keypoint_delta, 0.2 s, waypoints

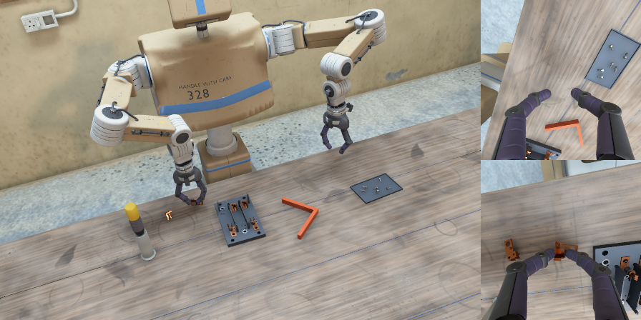R -280 982 1071, 0 100 0, 100 0 9, 15, tips 0 -17 146, 0 15 146. L 224 894 1179, 0 100 0, 73 0 -69, 32, tips 0 24 146, 0 -24 147. Base. Camera 1025, -7 61 79, 99 12 0

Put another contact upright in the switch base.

R510470510515500498485500502t500502499i500497498 L500499500503501497497501503t500499500i500500500 B500500500
